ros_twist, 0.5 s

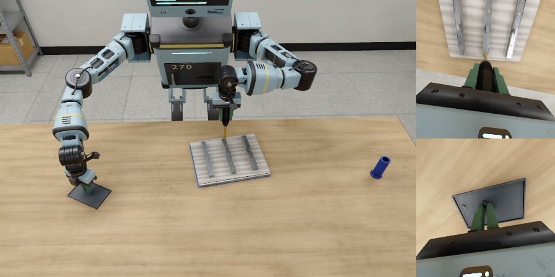R 626 -439 781, 0 0 -100, 46 89 0, 7. L 397 136 944, -1 1 -100, -1 -100 -1, 29. Base. Camera 1385 19 1871, -68 3 -73, 4 100 0

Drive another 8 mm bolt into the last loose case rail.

right_twist: {linear: {x: -0.001, y: 0.001, z: -0.010}, angular: {x: 0.00, y: 0.00, z: 0.00}}
right_gripper: {position: 0.009}
left_twist: {linear: {x: -0.002, y: 0.000, z: -0.021}, angular: {x: 0.00, y: 0.00, z: 0.00}}
left_gripper: {position: 0.000}
cmd_vel: {linear: {x: 0.000, y: 0.000}, angular: {z: 0.000}}
